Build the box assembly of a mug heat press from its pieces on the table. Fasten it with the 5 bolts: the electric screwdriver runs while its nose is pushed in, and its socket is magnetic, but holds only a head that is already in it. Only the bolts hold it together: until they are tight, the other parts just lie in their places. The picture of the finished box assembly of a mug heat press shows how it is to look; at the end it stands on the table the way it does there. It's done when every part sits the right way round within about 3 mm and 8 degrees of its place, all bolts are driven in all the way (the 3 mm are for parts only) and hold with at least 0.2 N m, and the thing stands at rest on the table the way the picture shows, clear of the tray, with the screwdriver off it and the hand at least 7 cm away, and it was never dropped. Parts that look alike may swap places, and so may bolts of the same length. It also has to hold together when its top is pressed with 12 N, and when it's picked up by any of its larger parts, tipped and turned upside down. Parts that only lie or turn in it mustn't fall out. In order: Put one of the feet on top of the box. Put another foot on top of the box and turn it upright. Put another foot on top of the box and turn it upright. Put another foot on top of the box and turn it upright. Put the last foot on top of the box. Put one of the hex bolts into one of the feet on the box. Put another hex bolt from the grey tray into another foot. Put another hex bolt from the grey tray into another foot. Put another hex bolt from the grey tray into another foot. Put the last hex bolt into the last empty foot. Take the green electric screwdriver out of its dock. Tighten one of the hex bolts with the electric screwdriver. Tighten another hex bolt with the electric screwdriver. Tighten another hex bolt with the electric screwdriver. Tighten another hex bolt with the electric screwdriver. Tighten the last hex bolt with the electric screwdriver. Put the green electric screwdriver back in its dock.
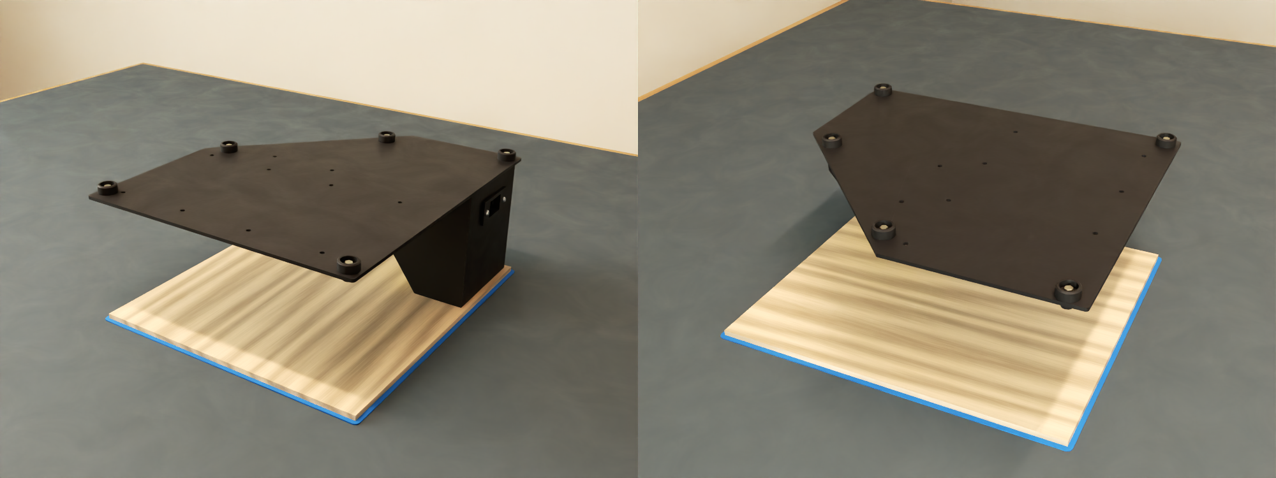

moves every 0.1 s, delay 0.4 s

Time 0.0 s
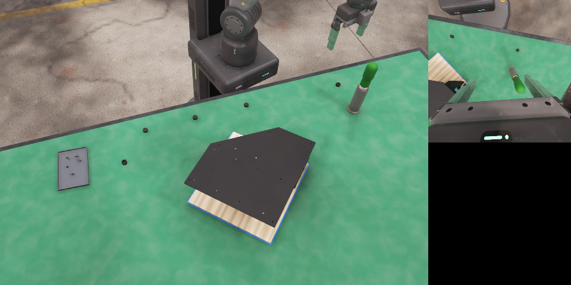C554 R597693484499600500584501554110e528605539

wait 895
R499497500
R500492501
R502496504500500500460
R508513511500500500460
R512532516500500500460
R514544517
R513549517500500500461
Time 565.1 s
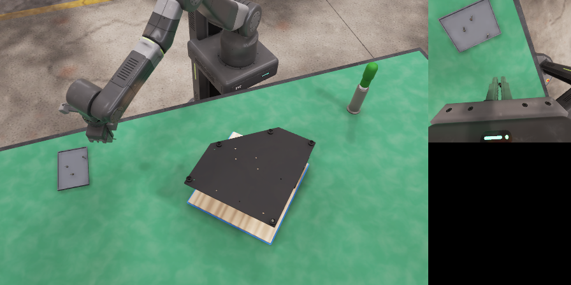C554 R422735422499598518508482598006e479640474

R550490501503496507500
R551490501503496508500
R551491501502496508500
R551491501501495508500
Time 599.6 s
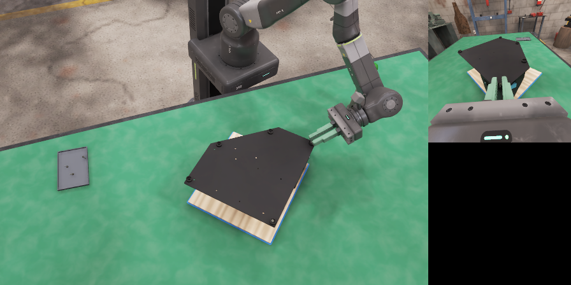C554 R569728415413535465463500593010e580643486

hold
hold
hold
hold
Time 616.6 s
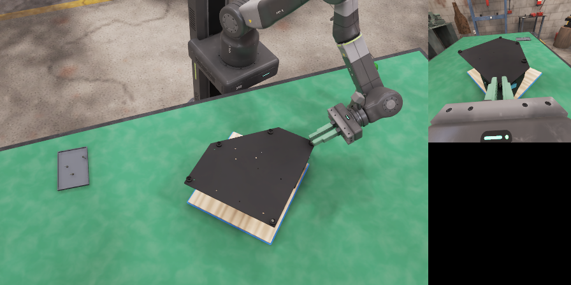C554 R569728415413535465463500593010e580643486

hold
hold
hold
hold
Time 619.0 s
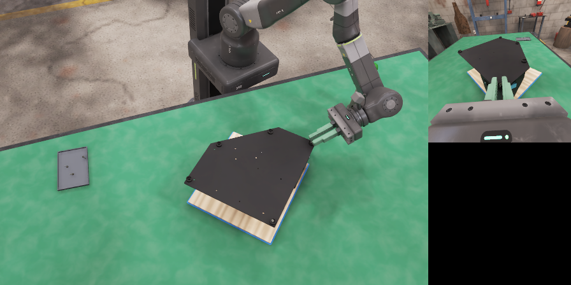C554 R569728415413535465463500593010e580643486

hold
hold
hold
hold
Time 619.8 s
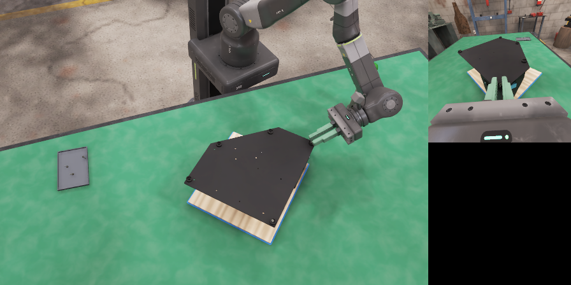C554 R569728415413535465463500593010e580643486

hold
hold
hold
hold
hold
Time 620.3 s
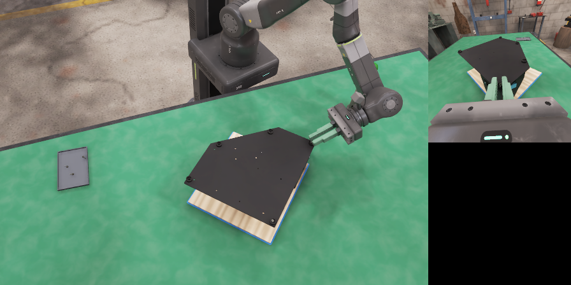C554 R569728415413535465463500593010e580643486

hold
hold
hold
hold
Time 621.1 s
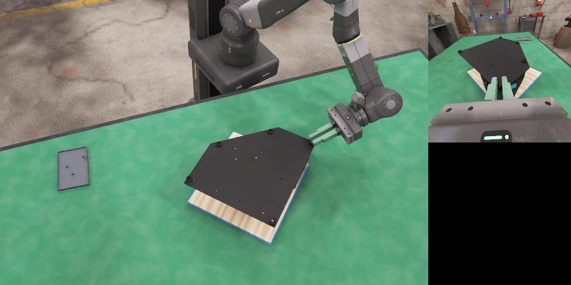C554 R569728415413535465463500593010e580643486

hold
hold
hold
hold
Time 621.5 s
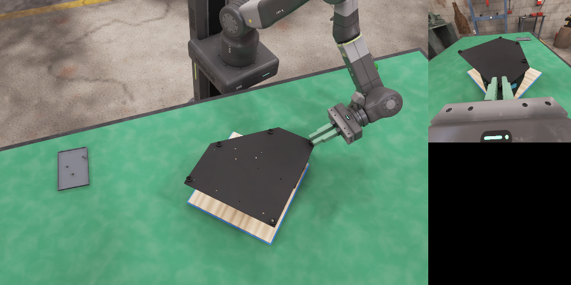C554 R569728415413535465463500593010e580643486

hold
hold
hold
hold
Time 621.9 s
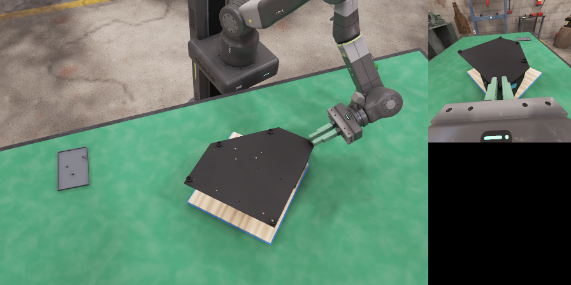C554 R569728415413535465463500593010e580643486

hold
hold
hold
hold
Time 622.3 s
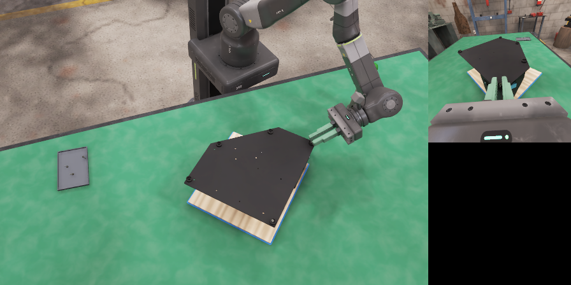C554 R569728415413535465463500593010e580643486

hold
hold
hold
hold
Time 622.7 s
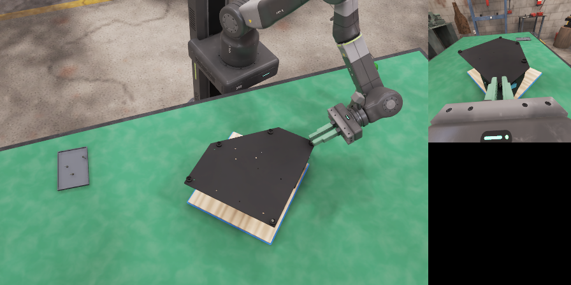C554 R569728415413535465463500593010e580643486

hold
hold
hold
hold
hold
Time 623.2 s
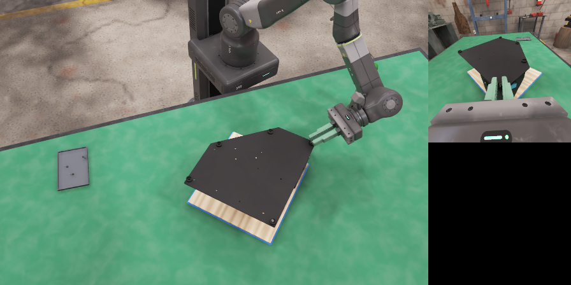C554 R569728415413535465463500593010e580643486

hold
hold
hold
hold
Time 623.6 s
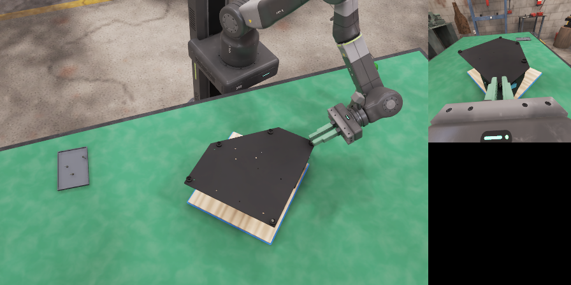C554 R569728415413535465463500593010e580643486

hold
hold
hold
hold
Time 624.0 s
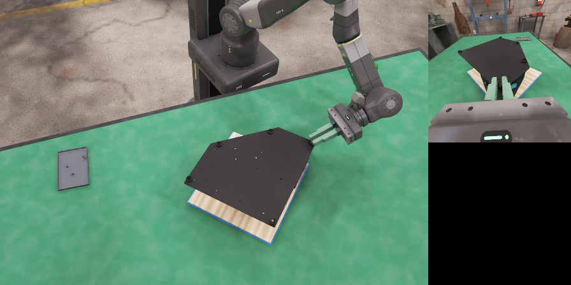C554 R569728415413535465463500593010e580643486

hold
hold
hold
hold
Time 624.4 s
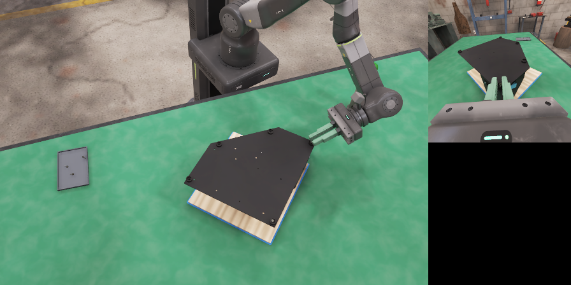C554 R569728415413535465463500593010e580643486

hold
hold
hold
hold
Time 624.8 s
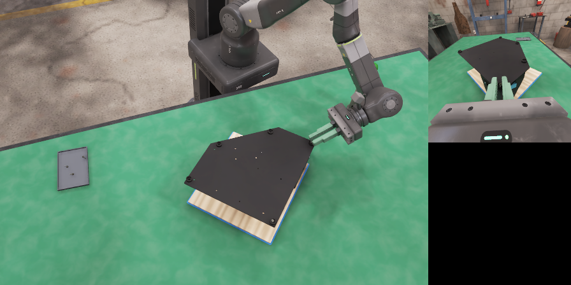C554 R569728415413535465463500593010e580643486

hold
hold
hold
hold
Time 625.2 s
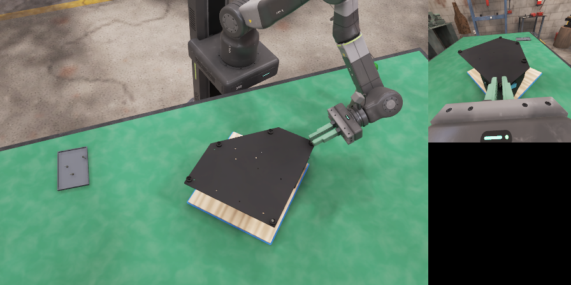C554 R569728415413535465463500593010e580643486

hold
hold
hold
hold
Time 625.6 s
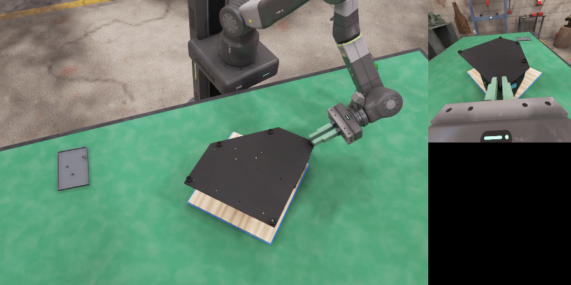C554 R569728415413535465463500593010e580643486

hold
hold
hold
hold
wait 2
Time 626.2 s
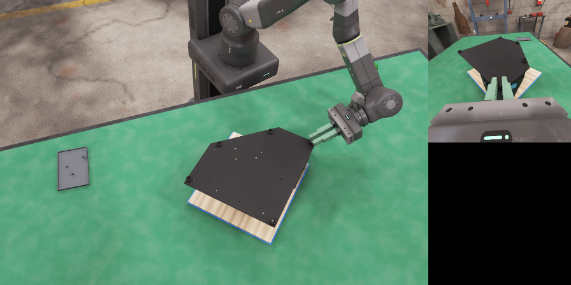C554 R569728415413535465463500593010e580643486

hold
hold
hold
hold
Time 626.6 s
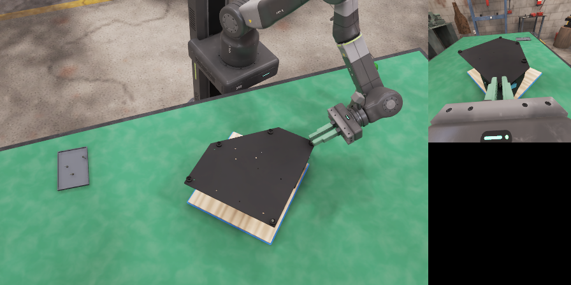C554 R569728415413535465463500593010e580643486

hold
hold
hold
hold
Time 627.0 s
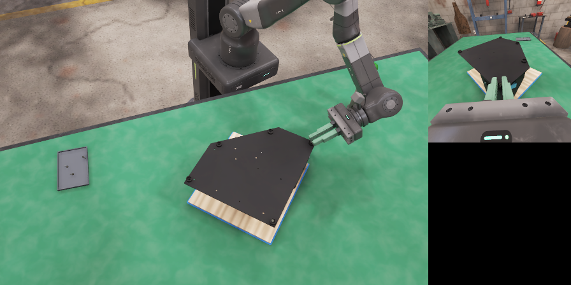C554 R569728415413535465463500593010e580643486

hold
hold
hold
hold
hold
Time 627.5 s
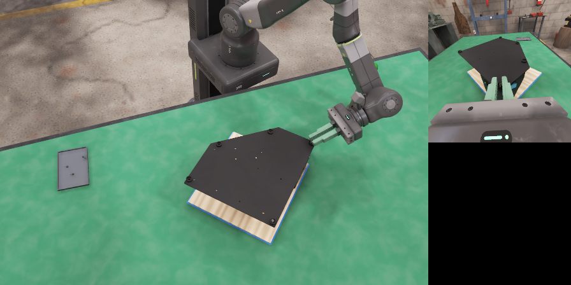C554 R569728415413535465463500593010e580643486

hold
hold
hold
hold
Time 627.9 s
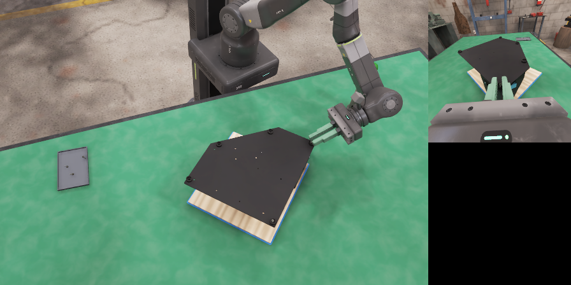C554 R569728415413535465463500593010e580643486

hold
hold
hold
hold
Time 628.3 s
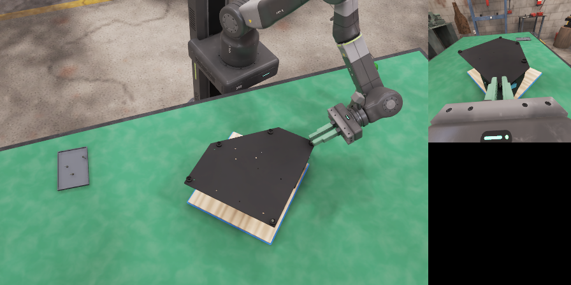C554 R569728415413535465463500593010e580643486

hold
hold
hold
hold
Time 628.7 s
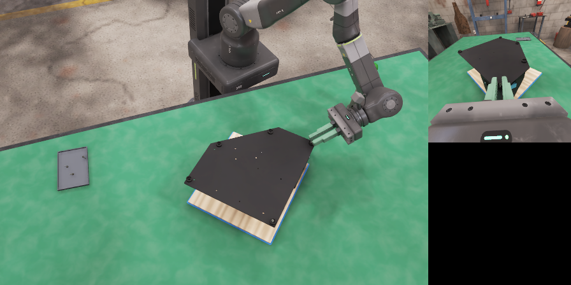C554 R569728415413535465463500593010e580643486

hold
hold
hold
hold
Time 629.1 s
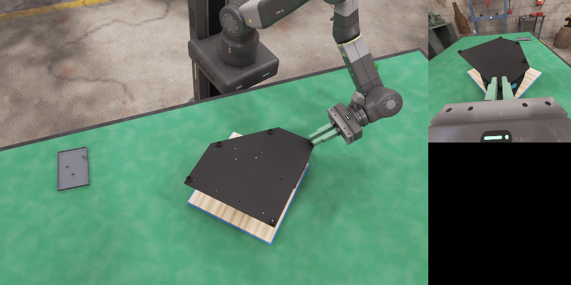C554 R569728415413535465463500593010e580643486

hold
hold
hold
hold
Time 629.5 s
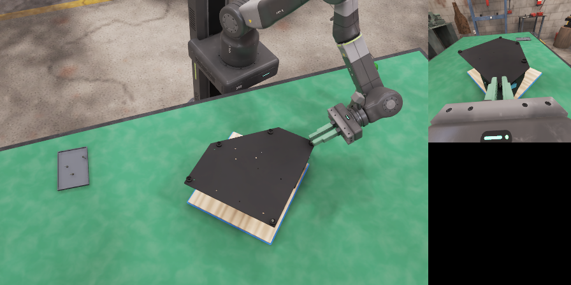C554 R569728415413535465463500593010e580643486

hold
hold
hold
hold
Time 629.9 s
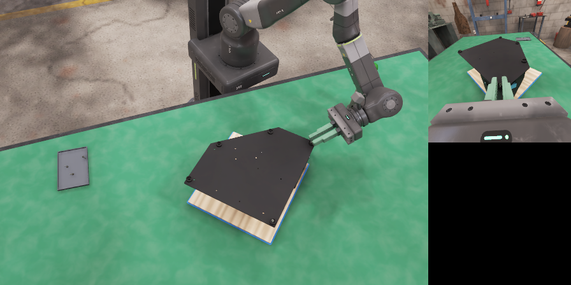C554 R569728415413535465463500593010e580643486

hold
hold
hold
hold
hold
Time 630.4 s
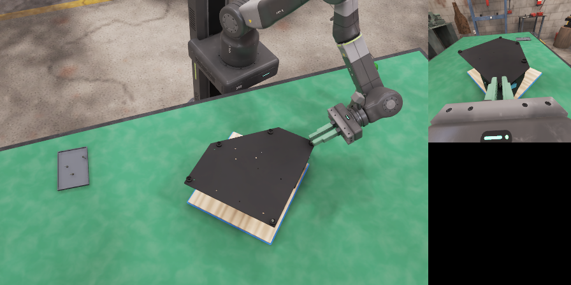C554 R569728415413535465463500593010e580643486

hold
hold
hold
hold
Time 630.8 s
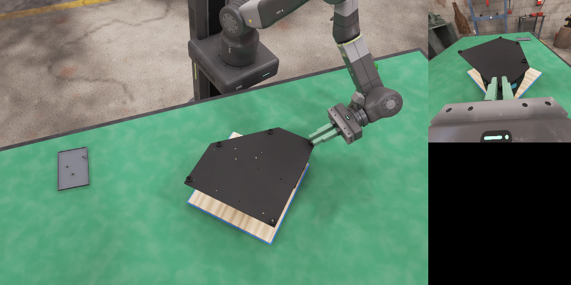C554 R569728415413535465463500593010e580643486

hold
hold
hold
hold
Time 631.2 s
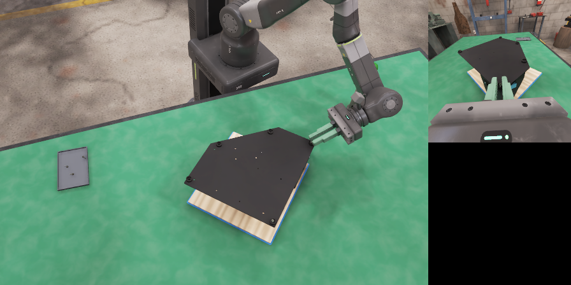C554 R569728415413535465463500593010e580643486

hold
hold
hold
hold
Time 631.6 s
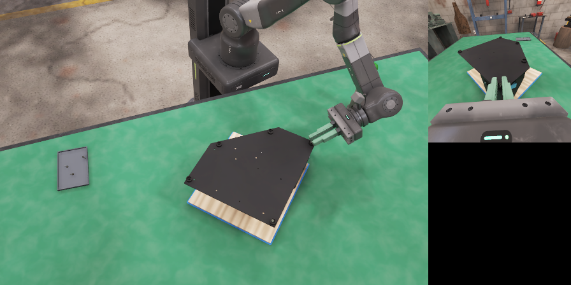C554 R569728415413535465463500593010e580643486

hold
hold
hold
hold
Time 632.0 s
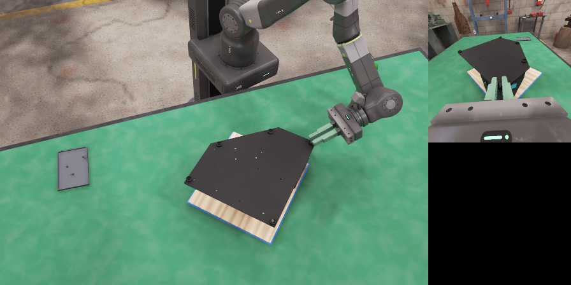C554 R569728415413535465463500593010e580643486

hold
R500496501
R500490501500500499504
R498478501
R495467501499501499500
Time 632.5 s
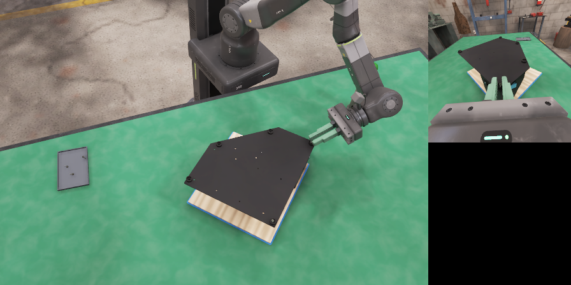C554 R569728415413535465463500593010e580643486

R482465502497505497500
R465471501495509494500
R452483500493514492500
R447496500490518490500
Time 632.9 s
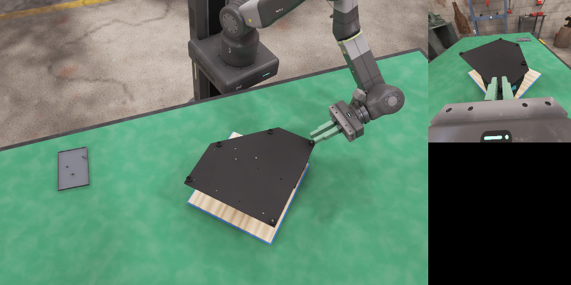C554 R569723415413535465463500593010e578640487

R446504500488521489500
R446506501487523489500
R447508501486523489500
R448508501486523490500
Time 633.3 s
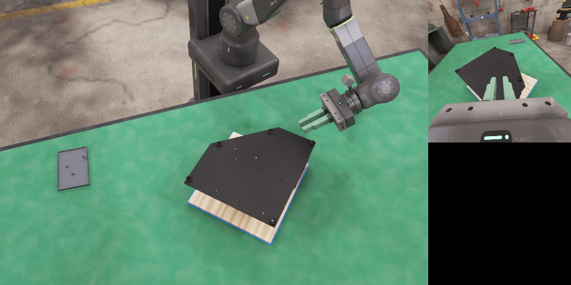C554 R556711416412540474475509596014e568631490

R448508500486524491500
R449509500486525491500
R449509500485524492500
R449508500485524493500
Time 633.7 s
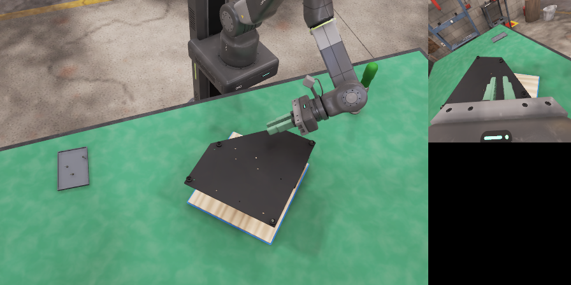C554 R533714415415552494510529595014e555628486

R449507499485525493500
R449507499486525493500
R449507499486525494500
R449507499485526495500
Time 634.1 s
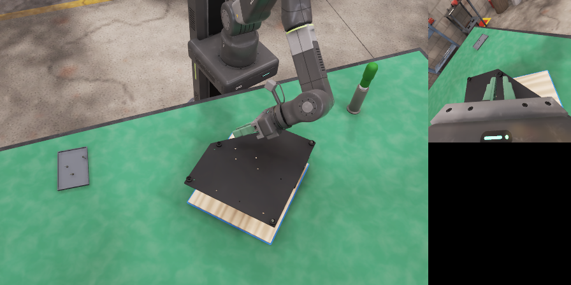C554 R508719415425564512551545573014e539627480

R449507499485526496500
R450507499486526496500
R450507498486526497500
R449507498486526497500
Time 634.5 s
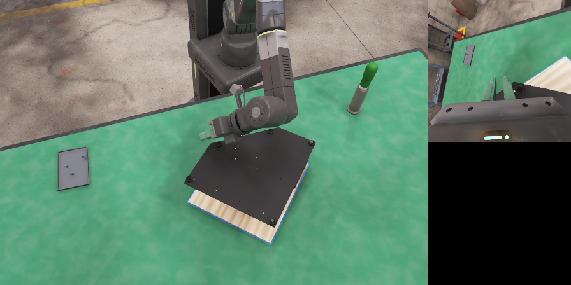C554 R489722414437574523575550543014e529627477

R449507498486527497500
R450507498486527498500
R450508498486527498500
R450507498486527498500
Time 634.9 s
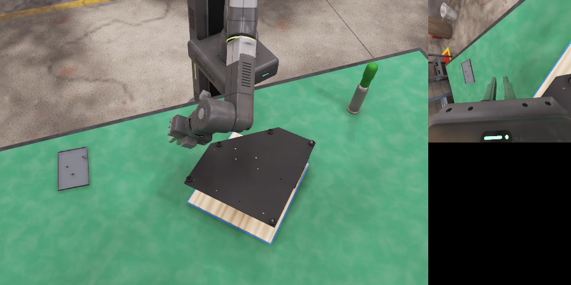C554 R467725413452583528587550500014e515630473

R449507497487527498500
R449507497487527499500
R449507497487527499500
R449506497487527499500
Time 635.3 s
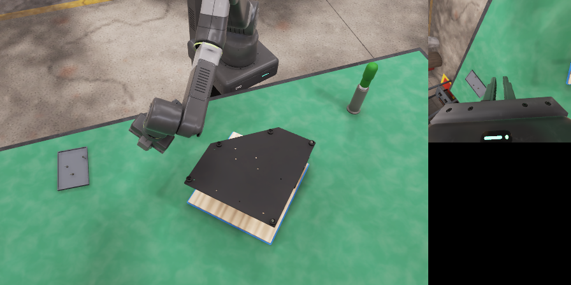C554 R442730411469591526577540451014e497637470

R449507496487528499500
R450508495487528499500
R451513496488526499500
R453520496489523499500
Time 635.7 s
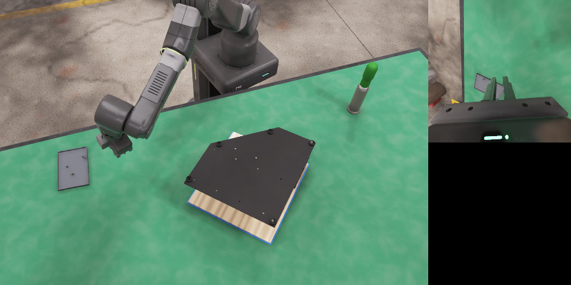C554 R423732410479596520554528421014e485643468

R463528497491518500500
R475534498494513500500
R487533499496507500500
R494529500498503500500
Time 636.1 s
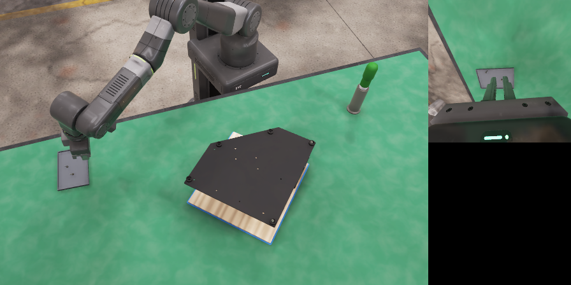C554 R398738407487599508513509401014e467658466

R499520500
R501513501
R501506501
hold
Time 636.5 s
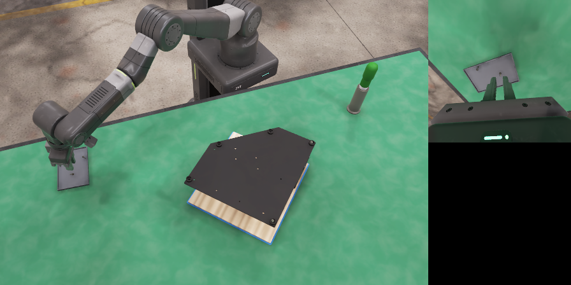C554 R389751407489599502497502400014e461666465

hold
hold
hold
hold
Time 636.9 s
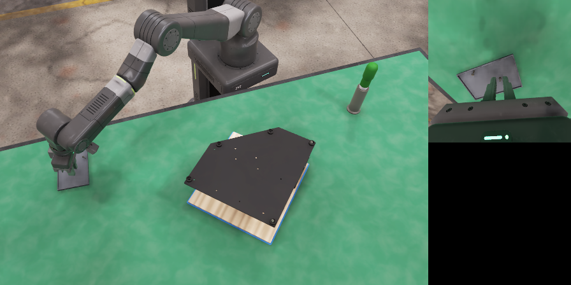C554 R388757407489599501496501400014e460669464

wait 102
R501500501500501500503
R502503500
R502506500500502500500
R502507500
R502506501500502500495
R502505501
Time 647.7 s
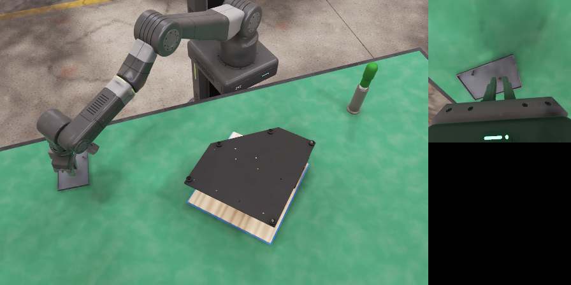C554 R388758406489599502496501400014e460669464

R501504501
R500502500
R500501500
hold
